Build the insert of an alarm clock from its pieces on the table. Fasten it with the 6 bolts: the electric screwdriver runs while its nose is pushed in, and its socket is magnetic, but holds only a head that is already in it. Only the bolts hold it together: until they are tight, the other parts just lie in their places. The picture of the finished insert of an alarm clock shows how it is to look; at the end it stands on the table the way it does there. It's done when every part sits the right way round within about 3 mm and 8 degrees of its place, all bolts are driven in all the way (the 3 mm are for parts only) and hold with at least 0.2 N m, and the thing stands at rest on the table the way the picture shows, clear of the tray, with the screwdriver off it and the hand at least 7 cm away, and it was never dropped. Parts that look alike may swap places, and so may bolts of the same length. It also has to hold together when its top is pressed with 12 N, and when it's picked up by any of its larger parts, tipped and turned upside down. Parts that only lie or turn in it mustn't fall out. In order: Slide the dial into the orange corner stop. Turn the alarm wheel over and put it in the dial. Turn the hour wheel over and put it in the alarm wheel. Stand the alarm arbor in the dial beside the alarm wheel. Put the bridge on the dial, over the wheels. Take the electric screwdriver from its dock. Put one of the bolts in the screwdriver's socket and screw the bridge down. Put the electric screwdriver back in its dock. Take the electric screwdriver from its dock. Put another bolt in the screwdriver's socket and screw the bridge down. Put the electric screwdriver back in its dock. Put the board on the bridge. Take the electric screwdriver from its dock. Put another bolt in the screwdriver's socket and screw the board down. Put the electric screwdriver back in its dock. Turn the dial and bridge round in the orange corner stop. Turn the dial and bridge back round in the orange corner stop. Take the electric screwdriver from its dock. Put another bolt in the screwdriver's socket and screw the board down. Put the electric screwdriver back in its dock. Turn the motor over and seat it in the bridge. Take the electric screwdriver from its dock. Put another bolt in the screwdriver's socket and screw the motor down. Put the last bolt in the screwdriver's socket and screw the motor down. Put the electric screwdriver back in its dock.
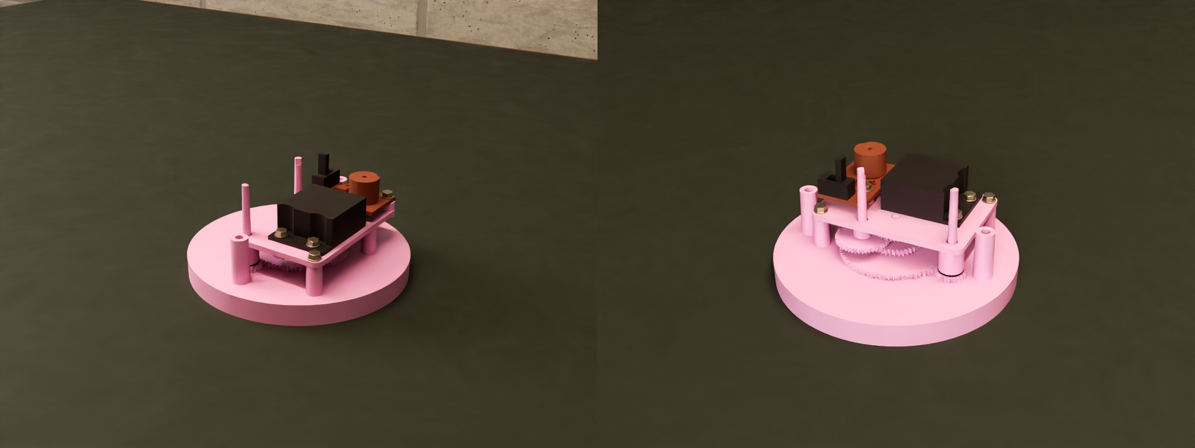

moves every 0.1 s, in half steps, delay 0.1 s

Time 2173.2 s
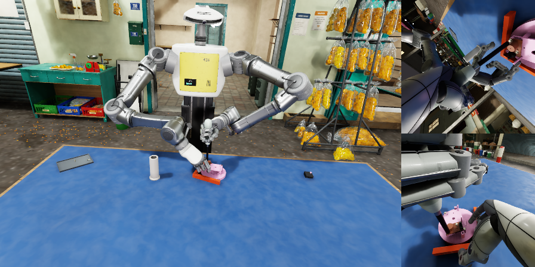C526 R507644469528585544568515428043t512511631i516592633m506547580r489543571e399596511 L512607465497507400598481495000t519449633i517435634m507459577r490464571e609551495

Lt500498499
Lt500498499
Lt500498499
Lt500498499
hold
hold
Lt500498500
Lt500498500
hold
Lt500497499
Lt500497499
Lt500497499
Lt500497499
Lt500497499
Lt500497499
Lt500497499
Lt500497499
Lt500497499
Lt500497499
Lt500497499
Lt500497499
Lt500498499
Lt500498499
Lt500498499
Lt500497499
Lt500497499
Lt500497499
Lt500498499
Lt500498499
Lt500498499
Lt500498499
hold
hold
Lt500498500
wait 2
Lt500497499
Lt500497499
Lt500497499
Lt500497499
Lt500497499
Lt500497499
Lt500497499
Lt500497499
Lt500497499
Lt500497499
Lt500497499
Lt500497499
Lt500497499
Lt500497499
Lt500497499
Lt500497499
Lt500497499
Lt500497499
Lt500497499
Lt500497499
Lt500497499
Lt500497499
Lt500497499
Lt500497499
Lt500497499
Lt500497499
Lt500497499
Lt500497499
Lt500497499
Lt500497499
Lt500497499
Lt500497499
Lt500497499
Lt500497499
Lt500497499
Lt500497499
Lt500497499
Lt500497499
Lt500497499
Lt500497499
Lt500497499
Lt500497499
Lt500497499
Lt500497499
Lt500497499
Lt500497499
Lt500497499
Lt500497499
Lt500497499
Lt500497499
Lt500497499
Lt500497499
Lt500497499
Lt500497499
Lt500497499
Lt500497499
Lt500497499
Lt500497499
Lt500497499
Lt500497499
Lt500497499
Lt500497499
Lt500497499
Lt500497499
Lt500497499
Lt500497499
Lt500497499
Lt500497499
Lt500497499
Lt500497499
Lt500497499
Lt500497499
Lt500497499
Lt500497499
L499496502t500497499
L499492502t500497499e496488495
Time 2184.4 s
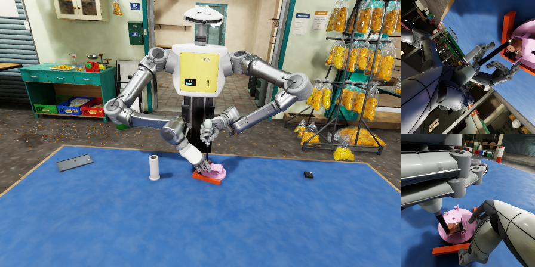C526 R507644469528585544568515428043t512511631i516592633m506547580r489543571e399596511 L512607465497507400598481495000t519449633i517435634m507459577r490464571e609551495

L499484502t500497499
L499476502t500497499
L502472501500494500500t500497499
L506476499502488501500t500497499
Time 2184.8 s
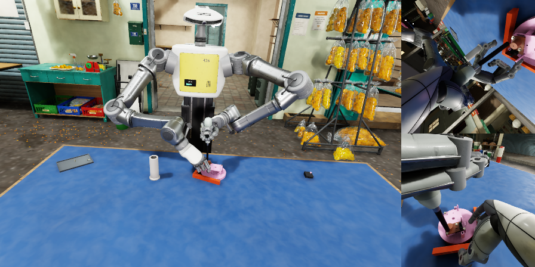C526 R507644469528585544567515428043t512511631i516592633m506547580r489543571e399596511 L512605465497507400598481495000t519449633i517435634m507459577r490464571e609548495

L513484495502480504500t500497499
L520490492502472504500t500497499e487520494
Re501498498 L524498490502466504500t500497499
L524500490500462503500t500497499
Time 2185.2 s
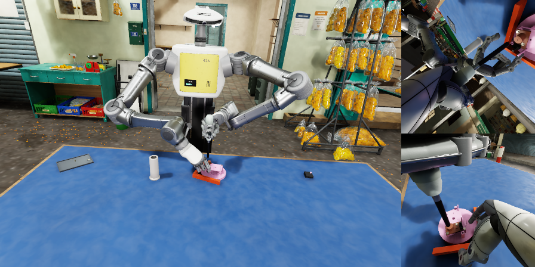C526 R507644469528585544567515428043t512511631i516592633m506547580r489543571e399597511 L515601463510508401598483509000t519449633i517435634m507459577r490464571e608550494

L525500493499462504500t500497499
L526506494501464506500t500497499
L522506493502470504500t500497499
L515508496500478503500t500497499
